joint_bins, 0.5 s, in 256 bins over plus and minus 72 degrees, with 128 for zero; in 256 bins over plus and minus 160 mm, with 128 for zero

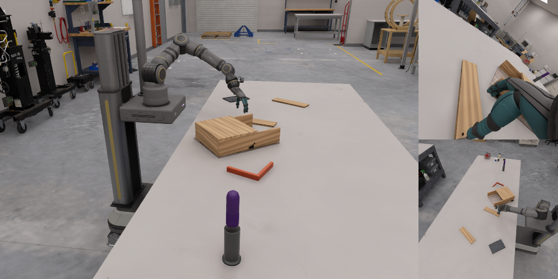R joints -75 61 -71 109 35 33 53, 513 50 66, 7 1 -100, 58 -82 3, 76, tips 13 -5 104, 18 83 105, 4 84 105. Torso joints 487. Base. Camera 652 -1613 607, -17 90 -40, 98 18 -1

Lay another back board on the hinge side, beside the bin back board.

143 106 144 133 122 106 89 241 128 128 128 128 128 128 128 128 128 128 128 128 128
